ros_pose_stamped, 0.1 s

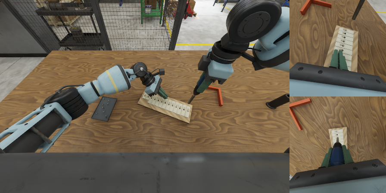R 447 -217 978, 0 0 -100, -96 29 0, 28. L 515 -117 813, -27 -71 -66, -93 36 0, 2. Base. Head 0 55. Camera 201 -1 1259, 57 0 -82, 0 -100 0
right_pose: {position: {x: 0.4470, y: -0.2167, z: 0.9777}, orientation: {x: -0.596, y: 0.803, z: 0.002, w: 0.001}}
right_gripper: {position: 0.0285}
left_pose: {position: {x: 0.5150, y: -0.1168, z: 0.8127}, orientation: {x: 0.516, y: -0.749, z: 0.235, w: 0.342}}
left_gripper: {position: 0.0021}
base: {forward: 0.0000, left: 0.0000, turn_left: 0.000}
head: {pan: -0.001, tilt: 0.958}

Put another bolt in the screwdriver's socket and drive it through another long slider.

right_pose: {position: {x: 0.4531, y: -0.1877, z: 1.0077}, orientation: {x: -0.596, y: 0.803, z: 0.001, w: 0.001}}
right_gripper: {position: 0.0000}
left_pose: {position: {x: 0.5134, y: -0.0820, z: 0.8255}, orientation: {x: 0.598, y: -0.711, z: 0.238, w: 0.283}}
left_gripper: {position: 0.0070}
base: {forward: 0.0000, left: -0.0002, turn_left: 0.000}
